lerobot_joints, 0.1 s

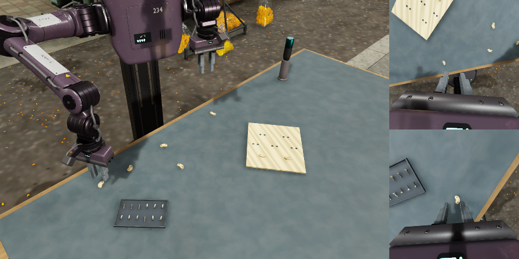R joints 110 50 -128 91 -67 12 -7, 511 -325 54, 0 0 -100, -69 -72 -1, 28. L joints 149 34 -122 128 -64 40 0, 362 121 249, 0 0 -100, 0 -100 0, 26. Torso joints 640. Base. Camera 1227 -329 772, -70 33 -64, 43 90 -1
{"right_j1.pos": 110.1, "right_j2.pos": 50.4, "right_j3.pos": -127.6, "right_j4.pos": 91.3, "right_j5.pos": -67.4, "right_j6.pos": 12.1, "right_j7.pos": -7.0, "right_grip.pos": 26, "left_j1.pos": 149.0, "left_j2.pos": 33.9, "left_j3.pos": -121.7, "left_j4.pos": 127.8, "left_j5.pos": -64.4, "left_j6.pos": 40.0, "left_j7.pos": -0.3, "left_grip.pos": 24, "t1.pos": 639.9, "forward.pos": 0.0, "left.pos": 0.0, "turn_left.pos": 0.0}

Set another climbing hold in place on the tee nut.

{"right_j1.pos": 108.0, "right_j2.pos": 52.0, "right_j3.pos": -127.6, "right_j4.pos": 92.3, "right_j5.pos": -66.0, "right_j6.pos": 10.2, "right_j7.pos": -11.1, "right_grip.pos": 26, "left_j1.pos": 149.0, "left_j2.pos": 33.8, "left_j3.pos": -121.7, "left_j4.pos": 127.7, "left_j5.pos": -64.4, "left_j6.pos": 40.0, "left_j7.pos": -0.4, "left_grip.pos": 24, "t1.pos": 639.8, "forward.pos": 0.0, "left.pos": -0.1, "turn_left.pos": 0.0}
